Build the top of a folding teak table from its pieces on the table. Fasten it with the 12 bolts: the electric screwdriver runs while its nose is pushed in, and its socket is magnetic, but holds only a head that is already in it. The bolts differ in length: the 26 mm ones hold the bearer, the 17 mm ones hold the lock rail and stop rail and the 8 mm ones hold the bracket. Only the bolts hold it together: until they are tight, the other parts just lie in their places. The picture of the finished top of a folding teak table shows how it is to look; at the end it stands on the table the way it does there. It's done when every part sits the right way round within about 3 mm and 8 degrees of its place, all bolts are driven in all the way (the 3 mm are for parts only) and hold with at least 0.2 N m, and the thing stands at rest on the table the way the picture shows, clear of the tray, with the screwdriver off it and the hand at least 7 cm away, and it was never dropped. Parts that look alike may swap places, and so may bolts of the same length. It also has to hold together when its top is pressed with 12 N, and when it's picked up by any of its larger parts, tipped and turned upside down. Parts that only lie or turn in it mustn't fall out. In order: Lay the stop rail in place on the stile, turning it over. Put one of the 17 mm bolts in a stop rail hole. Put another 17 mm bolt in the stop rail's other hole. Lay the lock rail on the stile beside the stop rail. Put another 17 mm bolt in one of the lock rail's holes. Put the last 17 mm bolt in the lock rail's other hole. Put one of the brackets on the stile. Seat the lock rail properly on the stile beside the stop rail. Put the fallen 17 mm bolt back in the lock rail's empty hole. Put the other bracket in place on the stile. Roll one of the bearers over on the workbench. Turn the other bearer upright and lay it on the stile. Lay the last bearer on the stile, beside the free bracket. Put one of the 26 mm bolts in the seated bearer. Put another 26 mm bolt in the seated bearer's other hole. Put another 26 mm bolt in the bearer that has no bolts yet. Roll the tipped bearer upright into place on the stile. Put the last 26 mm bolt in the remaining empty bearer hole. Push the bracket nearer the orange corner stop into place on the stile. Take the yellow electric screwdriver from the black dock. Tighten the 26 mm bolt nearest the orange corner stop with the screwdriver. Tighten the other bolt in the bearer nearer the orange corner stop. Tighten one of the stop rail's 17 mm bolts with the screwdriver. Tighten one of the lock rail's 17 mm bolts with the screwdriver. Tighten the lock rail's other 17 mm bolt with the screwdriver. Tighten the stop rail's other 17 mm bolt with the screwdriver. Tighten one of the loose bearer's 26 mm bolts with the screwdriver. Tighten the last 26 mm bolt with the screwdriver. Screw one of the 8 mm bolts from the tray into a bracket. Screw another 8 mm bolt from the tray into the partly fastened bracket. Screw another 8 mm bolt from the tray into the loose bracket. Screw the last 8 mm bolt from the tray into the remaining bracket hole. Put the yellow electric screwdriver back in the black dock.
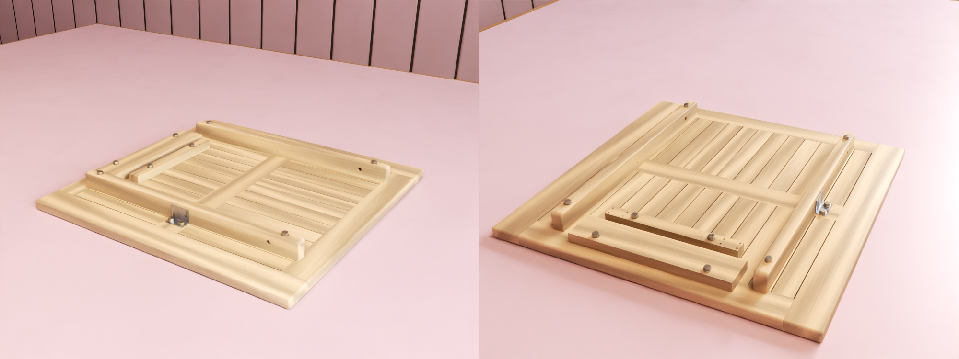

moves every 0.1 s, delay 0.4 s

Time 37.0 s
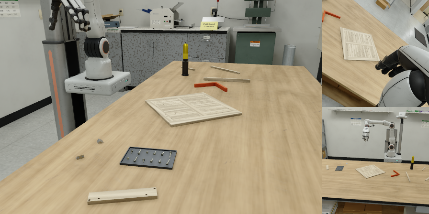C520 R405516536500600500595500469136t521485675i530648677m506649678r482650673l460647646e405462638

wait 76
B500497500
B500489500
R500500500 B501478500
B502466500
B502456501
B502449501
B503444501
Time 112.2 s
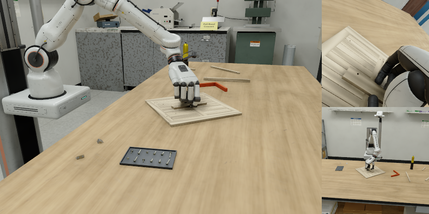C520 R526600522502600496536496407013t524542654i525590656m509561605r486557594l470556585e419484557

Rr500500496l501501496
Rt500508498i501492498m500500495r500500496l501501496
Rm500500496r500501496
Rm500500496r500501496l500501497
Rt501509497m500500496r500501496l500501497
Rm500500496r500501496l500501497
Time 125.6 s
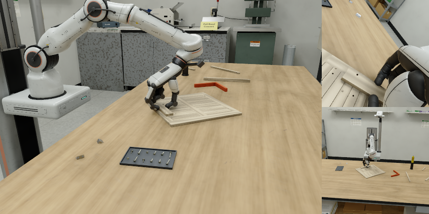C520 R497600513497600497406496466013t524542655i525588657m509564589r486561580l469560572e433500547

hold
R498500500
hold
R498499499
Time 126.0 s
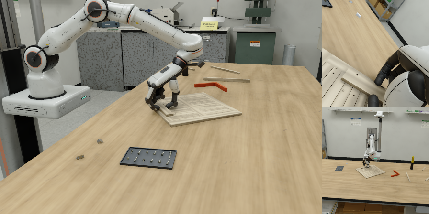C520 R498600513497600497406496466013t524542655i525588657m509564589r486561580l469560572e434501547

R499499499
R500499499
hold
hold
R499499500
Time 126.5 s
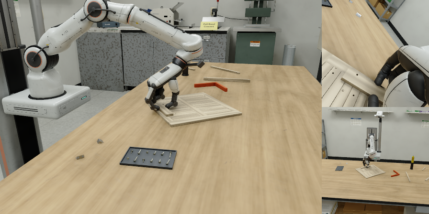C520 R497600513497600497406496466013t524542655i525588657m509564589r486561580l469560572e433500547

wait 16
Rt501506498i501495498
Rt500502499i500498499
Rt500499500i500501500
Rt500498500
Rt500498500i500502500
Rt500497500i500503500
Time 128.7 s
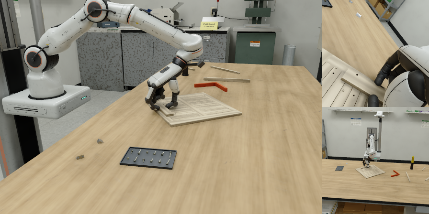C520 R497600513497600497406496466013t524542655i525588657m509564589r486561580l469560572e434501547

R499500500t500495500i499507500m500499503r500499502l500499502
Ri499507500m500499508r500498506
Rm500499508r500498505l501497507
Rm500500509r500498509l500498504
Rm500499508l501498508
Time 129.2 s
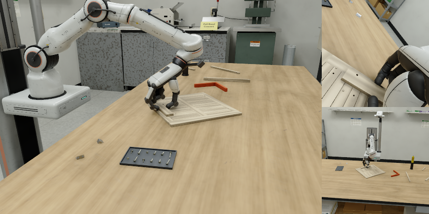C520 R497600513497600497406496466018t524539655i525591657m509564589r486561580l469560572e434501547

R499499500m500499507r500499506
Rm500499505l501499506
Rr500500503
hold
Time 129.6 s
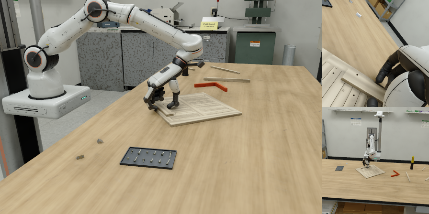C520 R497600513497600497406496466024t524535655i524597657m509563599r486558588l469557578e434501547

hold
hold
hold
hold
R499496500
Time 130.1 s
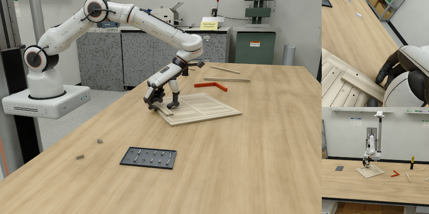C520 R497600513497600497406496466023t524535655i524597657m509562605r486557593l470555584e434501547

R499491500
R499486500
R499483499
R499478499
R499475500
R499480500
hold
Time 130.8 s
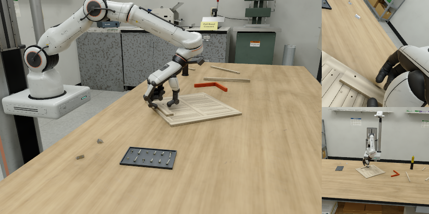C520 R497597513497600497406496466023t524535655i524597657m509562605r486557594l470555585e433499547

hold
hold
R499499500
hold
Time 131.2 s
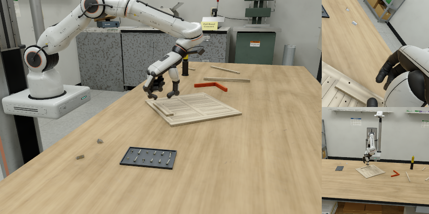C520 R497587513497600497406496466023t524535655i524597657m509562605r486557594l470555585e431496547

hold
hold
hold
hold
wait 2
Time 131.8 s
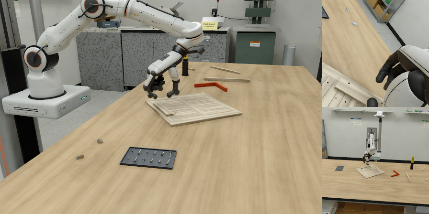C520 R497588513497600497406496466023t524535655i524597657m509562605r486557594l470555585e431497547

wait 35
R499499499500499500500t500505500i500495500
R499499496502498500500t500511500i501489500
R498499492504496499500t500512500i501488500
R497499488507494499500t500509500i501488500
R497498485510492499500t500505500i501494500
R497498479513491499500t500504500i501495500
R497498477514489498500t500497500i500498499
R496498476513488498500t500497499i500495498m500500499r500500499l500500499
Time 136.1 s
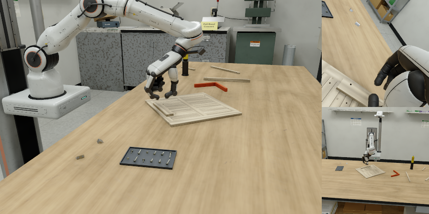C520 R497588511497600501408498462007t524546655i525587657m509562605r486557594l470555585e430496546

R496498477513488497500t501501498i501494497m500500496r500500496l500500496
R496499477513489496500t501505497i501494497m500500495l501500496
R496499477512489496500t501505498m500500495r500500496l501501496
R497499477511488496500m500500495r500500496l501501496
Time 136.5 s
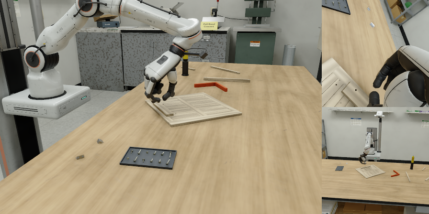C520 R496587504497598518413506450001t524550655i526582657m509562605r486557594l470555585e428495540

R497499477511487495500i500499500m500500496r500500496
R497499477511487494500t500501500m500500496r500501496l500501497
R496499477511488494500t499501503i499506503m500500509r500500507l500499506
R496500477510488493500l500499507
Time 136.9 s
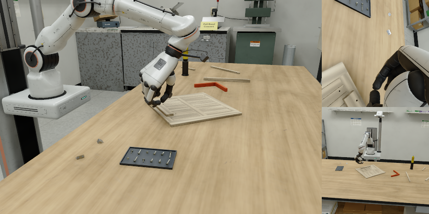C520 R495587494496592539426523437000t525552652i527575654m509562599r486557589l471556580e425495533

R497500477510487493500t499500502
R497499477509487492500
R497499478508487492500
R497498478507487492500
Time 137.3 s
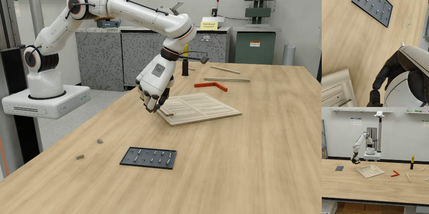C520 R493587484494584554442541430000t525553654i526578655m509561600r486557589l470556581e424497526

R498499478507487491500
R497500478507487490500
R497499478506487490500
R497498478505487490500
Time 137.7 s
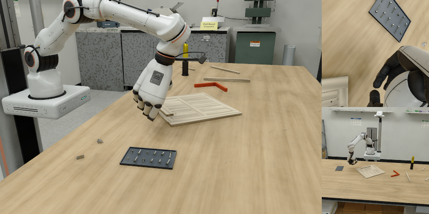C520 R492586475490576564462556426000t524553655i526581657m509562606r486557594l470556584e422500518

R497498478505487490500
R497498478504487489500
R497499479503487489500
R496498478502487489500
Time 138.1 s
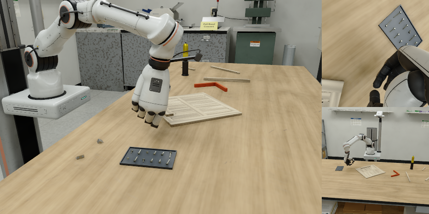C520 R491586465486571569486568428000t524553655i526581657m509562606r486557594l470556584e420504511

R497498478501487488500
R497497478501487488500
R497497478500487489500
R497497478499487489500
